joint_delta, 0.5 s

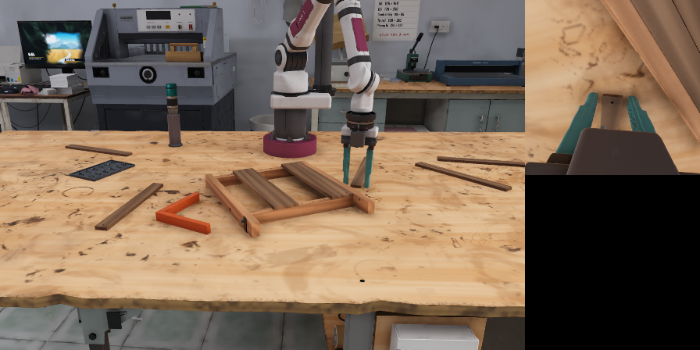R joints -26 40 114 -7 29 36, 327 158 15, 0 0 -100, -31 -95 0, 40. Camera 1349 -32 384, -94 -4 -33, -4 100 -1

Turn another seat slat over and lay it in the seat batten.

R398443625560436578500
